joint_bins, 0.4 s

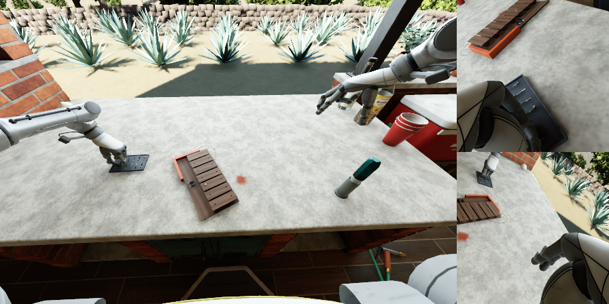R joints 122 101 -112 118 123 -51 -20, 539 -378 281, 0 0 -100, 64 77 0, 104, tips 9 -10 133, 26 112 135, 7 112 136, -11 43 71. L joints 68 70 -82 71 125 -78 -83, 600 487 7, -15 21 -97, 7 98 20, 0, tips 19 -45 122, 20 -57 123, 7 -47 74, -11 -44 66. Torso joints 610. Base. Camera 135 -4 550, 69 -3 -72, -4 -100 0

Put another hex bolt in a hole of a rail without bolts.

126 128 126 130 126 132 127 254 128 128 128 128 128 128 128 128 128 128 128 128 126 127 129 127 127 129 127 0 128 128 128 128 128 128 128 128 128 128 128 127 135 128 128 128
